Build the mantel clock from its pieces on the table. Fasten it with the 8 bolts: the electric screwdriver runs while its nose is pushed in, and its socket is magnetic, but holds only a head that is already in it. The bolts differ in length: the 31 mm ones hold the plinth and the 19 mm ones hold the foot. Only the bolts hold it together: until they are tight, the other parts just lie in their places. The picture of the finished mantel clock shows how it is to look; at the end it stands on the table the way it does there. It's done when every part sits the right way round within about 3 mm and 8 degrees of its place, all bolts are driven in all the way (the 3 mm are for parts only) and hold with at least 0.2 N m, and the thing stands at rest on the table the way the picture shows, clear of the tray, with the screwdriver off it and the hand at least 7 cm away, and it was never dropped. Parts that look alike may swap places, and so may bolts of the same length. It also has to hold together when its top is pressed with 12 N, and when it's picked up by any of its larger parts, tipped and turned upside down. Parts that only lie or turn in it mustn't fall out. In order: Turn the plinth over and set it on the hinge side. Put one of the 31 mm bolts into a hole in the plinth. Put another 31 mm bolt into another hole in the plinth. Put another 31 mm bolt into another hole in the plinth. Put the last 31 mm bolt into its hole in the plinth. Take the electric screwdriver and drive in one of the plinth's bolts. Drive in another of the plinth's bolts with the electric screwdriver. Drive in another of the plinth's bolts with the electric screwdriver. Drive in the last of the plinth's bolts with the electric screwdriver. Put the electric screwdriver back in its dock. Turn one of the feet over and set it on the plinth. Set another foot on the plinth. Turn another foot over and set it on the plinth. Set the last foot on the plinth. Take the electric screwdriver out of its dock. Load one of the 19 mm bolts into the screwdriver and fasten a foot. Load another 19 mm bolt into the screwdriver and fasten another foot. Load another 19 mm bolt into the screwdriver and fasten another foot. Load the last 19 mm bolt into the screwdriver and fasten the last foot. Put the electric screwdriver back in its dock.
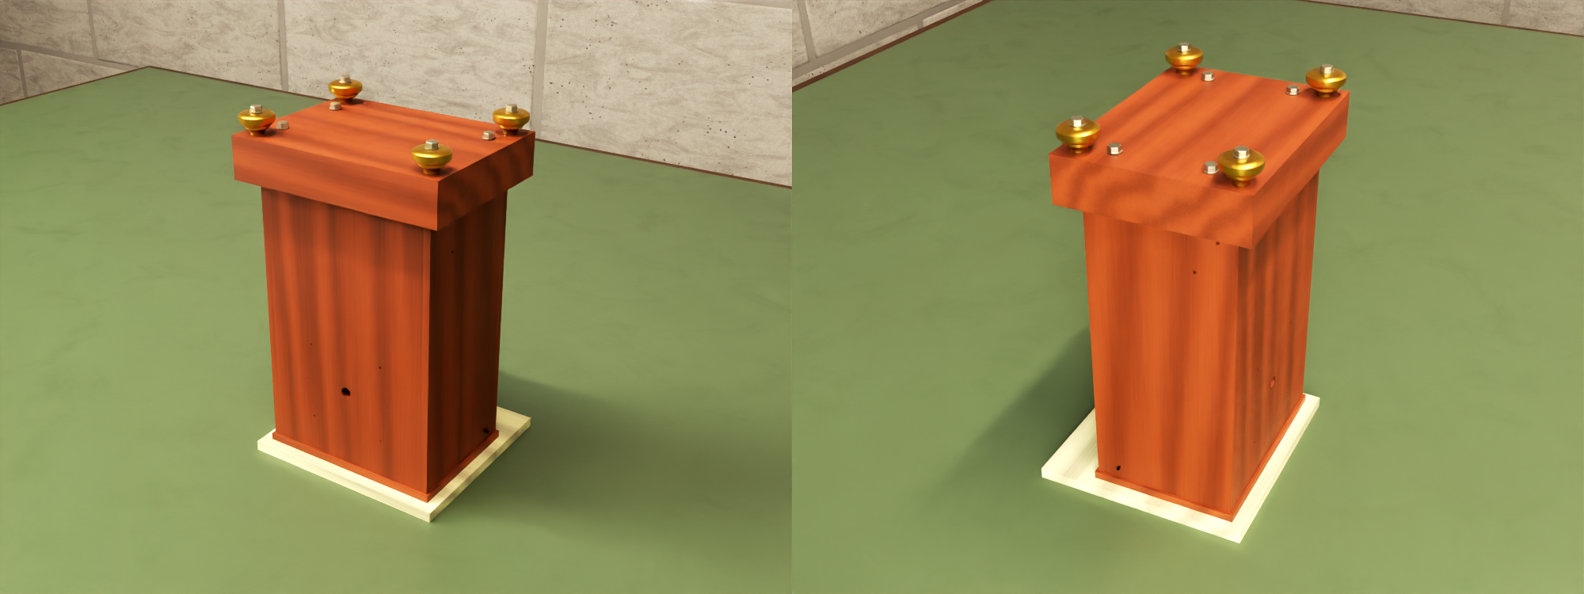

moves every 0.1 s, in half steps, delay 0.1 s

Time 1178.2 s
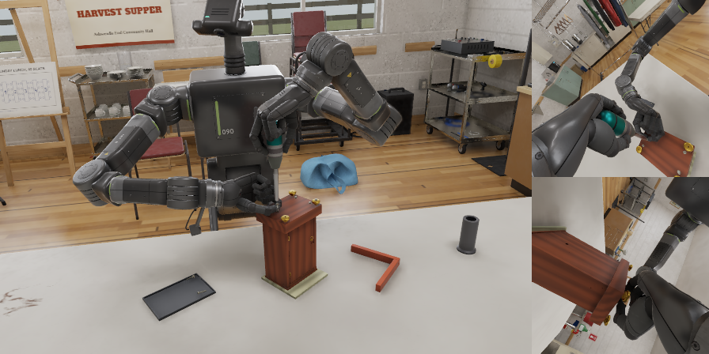C524 R504616460587520455546500589000t517541606i519553608m507545563r490543556l478542551e386610498 L502580461495600498599505516028t516473624i523431626m507430625r489458556l478458551e568582507

hold
hold
Ri501495497
hold
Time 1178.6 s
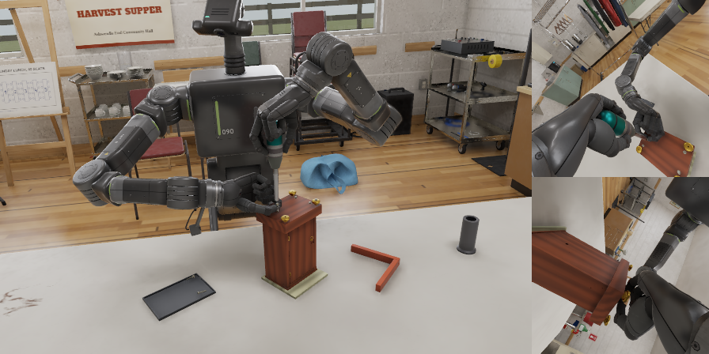C524 R504616460587520455546500589000t517541606i519553608m507545563r490543556l478542551e386610498 L502580461495600498599505516028t516473624i523431626m507430625r489458556l478458551e568582507

hold
Lt501485496i499507498
hold
hold
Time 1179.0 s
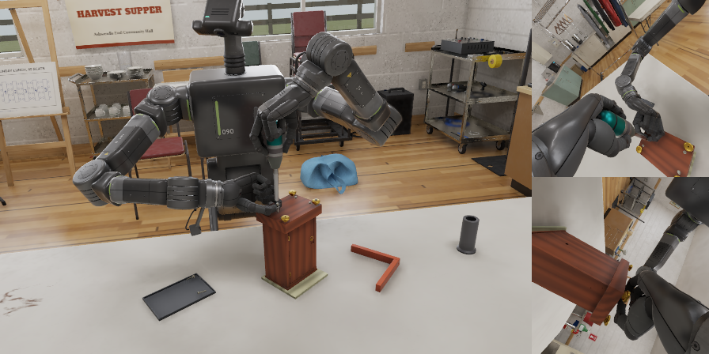C524 R504616460587520455546500589000t517541605i519553608m507545563r490543556l478542551e386610498 L502580461495600498599505516028t516473624i523431625m507430625r489458556l478458551e568582507

hold
hold
hold
Rt502505497
hold
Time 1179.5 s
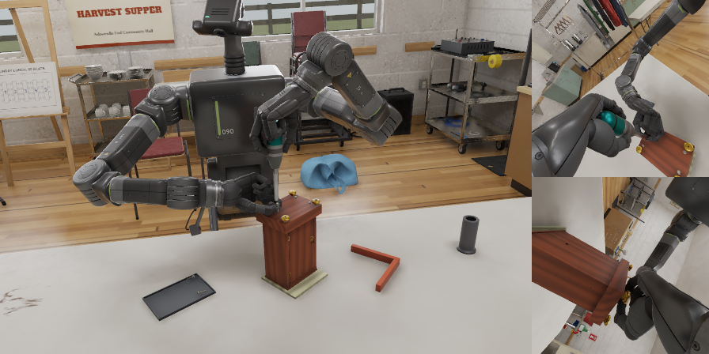C524 R504616460587520455546500589000t517541605i519553608m507545563r490543556l478542551e386610498 L502580461495600498599505516028t516473624i523431625m507430625r489458556l478458551e568582507

hold
hold
Lm499507498
hold
hold
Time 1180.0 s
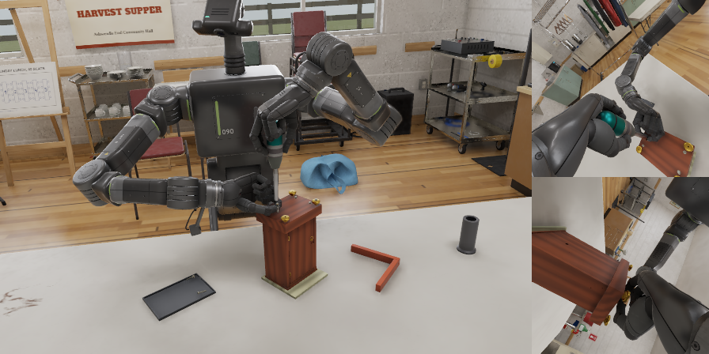C524 R504616460587520455546500589000t517541605i519553608m507545563r490543556l478542551e386610498 L502580461495600498599505516028t516473624i523431625m507430625r489458556l478458551e568582507

Lm500507498
hold
hold
Lt500485496
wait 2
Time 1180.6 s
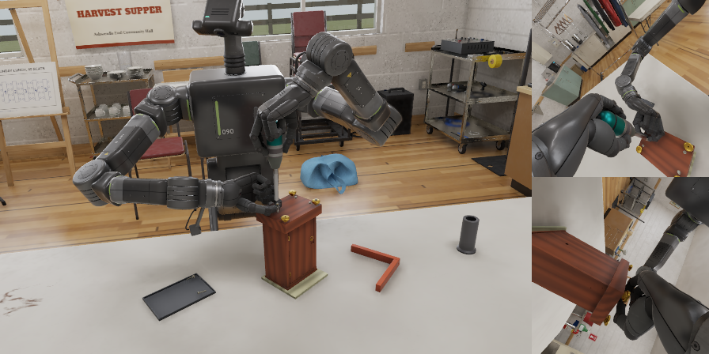C524 R504616460587520455546500589000t517541605i519553608m507545563r490543556l478542551e386610498 L502580461495600498599505516027t515473624i523431625m506430625r489458556l478458551e568582507

hold
Lt501485496
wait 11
R501502503 L501500503
R501504503 L501502503
L501504503
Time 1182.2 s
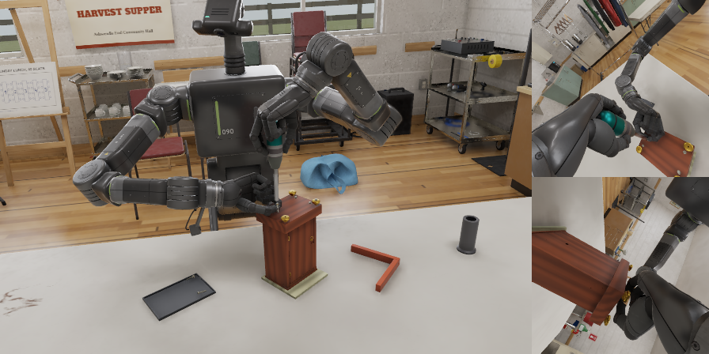C524 R504616460587520455546500589000t517541605i519553608m507545563r490543556l478542551e386611498 L502580461495600498599505516027t515473624i523431625m506430625r489458556l478458551e568582507

L499502502
R499498502 L499502502
hold
L501498503
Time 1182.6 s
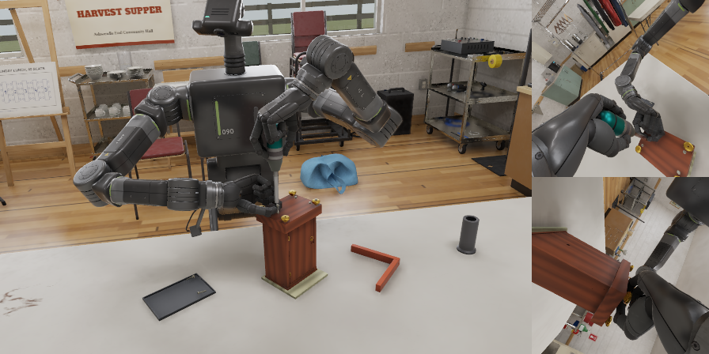C524 R504617460587520455546500589000t517541605i519553608m507545563r490543556l478542551e386611499 L502581461495600498599505516027t515473624i523431625m506430625r489458556l478458551e568583507

hold
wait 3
Lt502485496
hold
hold
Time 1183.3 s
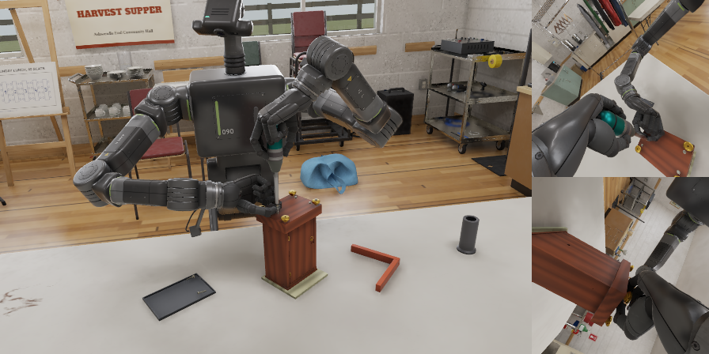C524 R504617460587520455546500589000t517541605i519553608m507545563r490543556l478542551e386611499 L503582461495600498599505516027t516473624i523431625m506430625r489458556l478458551e569583507

Lt501485496
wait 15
Ri501495496
hold
Lt500485496
Rt502505498
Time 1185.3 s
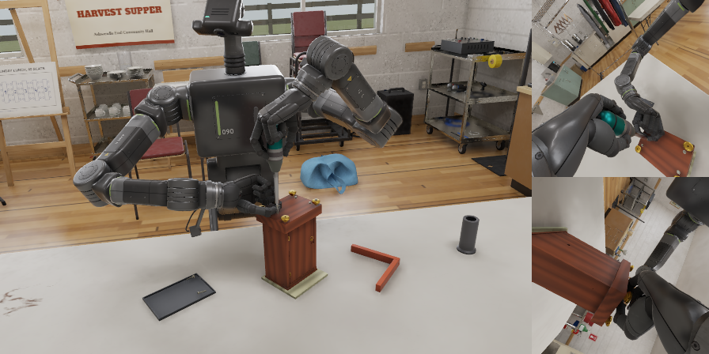C524 R504617460587520455546500589000t518541605i519553608m507545563r490543556l478542551e386611499 L503582461495600498599505516028t516473624i523431625m506430625r489458556l478458551e569583507

hold
Lt501485496
Rt501505497
hold
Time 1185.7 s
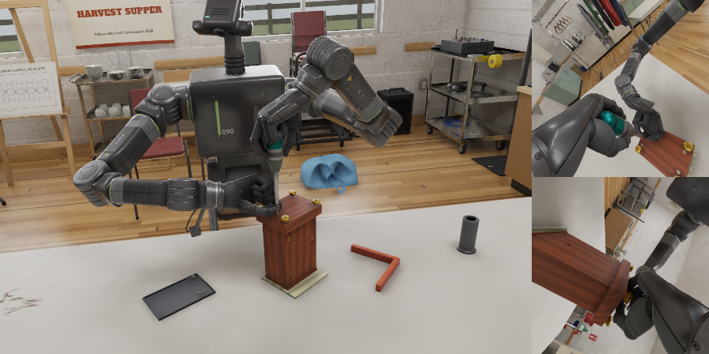C524 R504617460587520455546500589000t518541606i519553607m507545563r490543556l478542551e386611499 L503582461495600498599505516027t515473624i523431625m506430625r489458556l478458551e569583507

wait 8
L501498503
L501500503
L501500503
hold
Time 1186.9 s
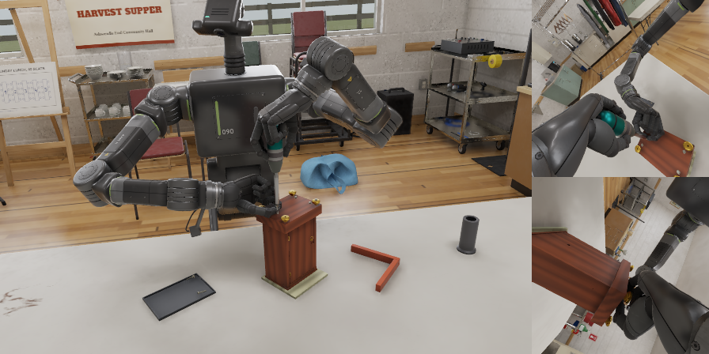C524 R504617460587520455546500589000t518541606i519553607m507545563r490543556l478542551e386611499 L503582461495600498599505516027t515473624i523431625m506430625r489458556l478458551e569583507

L501498503
hold
Ri500495497 L501498503
L501498503
